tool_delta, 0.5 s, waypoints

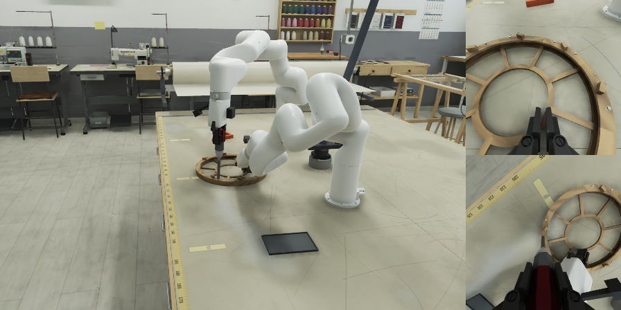R -43 443 1361, -1 100 2, 38 -1 93, 32. L 69 611 1463, -15 70 70, 98 1 20, 7. Camera 645, 1 35 93, 100 -2 0

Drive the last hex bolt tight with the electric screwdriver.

R500503509500500500468 L497500502499499500502
